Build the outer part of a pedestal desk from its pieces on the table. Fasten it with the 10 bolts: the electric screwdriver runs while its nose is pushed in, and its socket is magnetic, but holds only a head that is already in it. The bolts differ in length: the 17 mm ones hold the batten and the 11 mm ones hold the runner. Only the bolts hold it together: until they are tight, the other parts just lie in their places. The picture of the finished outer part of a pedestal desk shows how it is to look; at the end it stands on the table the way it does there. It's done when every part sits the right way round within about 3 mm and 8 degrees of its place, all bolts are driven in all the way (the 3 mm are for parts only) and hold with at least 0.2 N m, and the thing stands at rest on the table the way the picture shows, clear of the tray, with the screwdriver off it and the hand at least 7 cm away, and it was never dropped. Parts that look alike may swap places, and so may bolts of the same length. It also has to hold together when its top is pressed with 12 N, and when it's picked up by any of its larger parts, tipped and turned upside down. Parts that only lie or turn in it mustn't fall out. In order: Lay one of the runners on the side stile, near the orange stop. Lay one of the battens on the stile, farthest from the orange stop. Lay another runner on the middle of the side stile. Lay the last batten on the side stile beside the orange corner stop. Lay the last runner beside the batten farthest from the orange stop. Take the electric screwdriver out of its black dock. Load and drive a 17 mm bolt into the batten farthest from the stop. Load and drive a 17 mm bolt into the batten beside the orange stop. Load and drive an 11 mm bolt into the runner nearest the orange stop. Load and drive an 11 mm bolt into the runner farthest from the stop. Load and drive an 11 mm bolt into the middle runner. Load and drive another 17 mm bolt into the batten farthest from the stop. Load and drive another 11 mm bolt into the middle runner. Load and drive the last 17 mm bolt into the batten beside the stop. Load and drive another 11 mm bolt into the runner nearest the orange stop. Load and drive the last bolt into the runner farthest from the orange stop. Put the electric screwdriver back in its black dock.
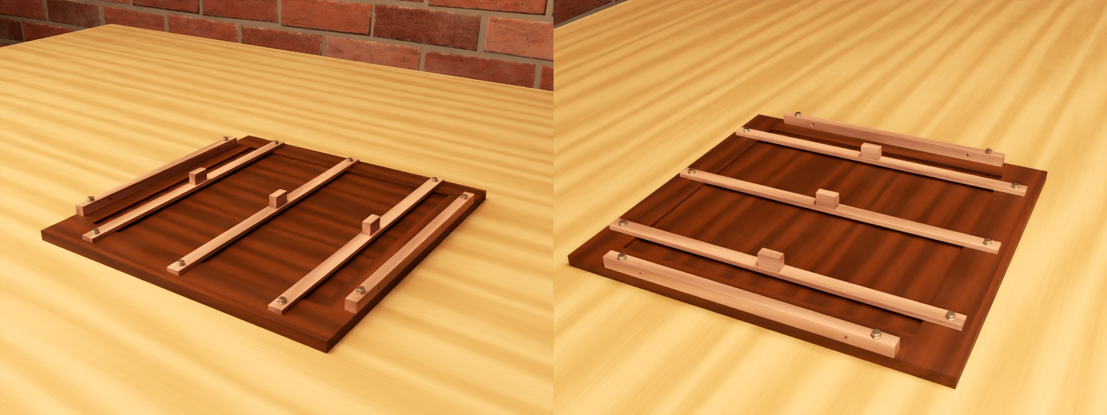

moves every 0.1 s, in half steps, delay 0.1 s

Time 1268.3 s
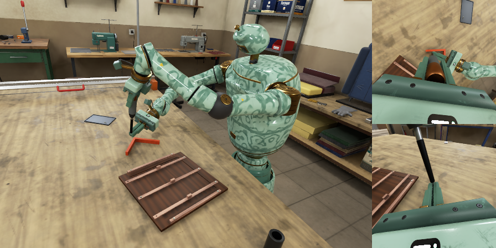C527 R452622460449532420414478547002e501599573 L455581451469590531534481592029e536565422

L497496503
L495496504502482495500
L502498499507456491500
L506498493510436487500
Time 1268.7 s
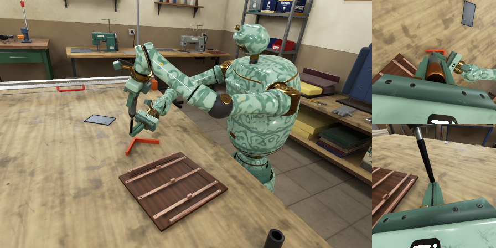C527 R451622460449532420414478547002e501599573 L454581451469591528524479595029e536565422

L502496495510426483500
L501496497512422482500e495484515
Re506504498 L503498497510422483500
L507498495510420483500
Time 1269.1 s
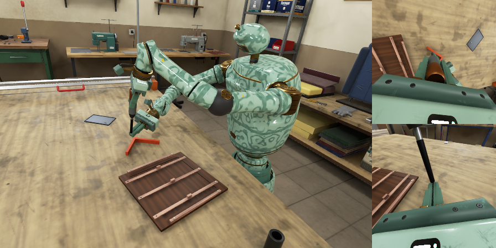C527 R451622460449532420414478547001e501599573 L455581450468593518467472590030e536562423

L503500497510422483500
L501496497507456491500
L501496502499502503500
L502496499498518505500
